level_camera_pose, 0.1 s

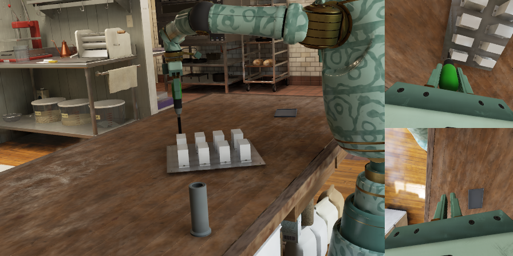R 519 214 1808, -2 100 -5, -99 -1 14, 9. L -73 270 1549, 1 100 0, 6 0 -100, 34. Base. Camera 476, -2 25 97, 100 7 0
R630553702498600495401499514009 L482568637501600500506500400034 B500500500

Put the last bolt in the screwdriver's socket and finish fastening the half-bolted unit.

R634552704500600500401500512010 L482569637501600500506500400001
